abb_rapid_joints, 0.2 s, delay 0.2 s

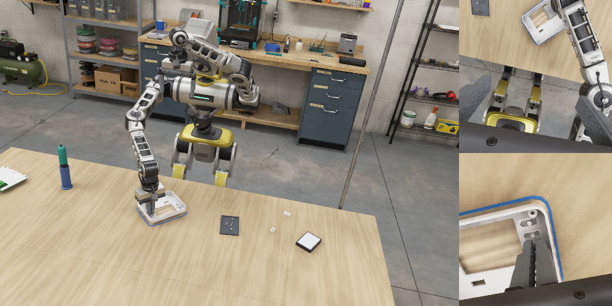R joints 79 6 -99 43 90 -75 -9, 575 -81 29, 0 0 -100, 72 -69 0, 4. L joints 133 -3 -89 50 127 -115 62, 403 -32 500, 0 -1 -100, 0 -100 1, 110. Torso joints 381. Base. Camera 1746 375 1036, -86 -11 -49, -18 98 9
T_ROB_R: MoveAbsJ [78.7,6.0,-99.1,42.6,89.7,-74.7,-8.7], vmax, fine, tool0;
T_ROB_R: g_MoveTo 3.7;
T_ROB_L: MoveAbsJ [133.1,-3.0,-89.3,49.9,126.6,-114.6,61.7], vmax, fine, tool0;
T_ROB_L: g_MoveTo 110.0;
Set_torso [381.1];
Set_base [0.0,0.0,0.0];

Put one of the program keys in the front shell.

T_ROB_R: MoveAbsJ [78.7,5.9,-99.1,42.6,89.7,-74.6,-8.7], vmax, fine, tool0;
T_ROB_R: g_MoveTo 17.7;
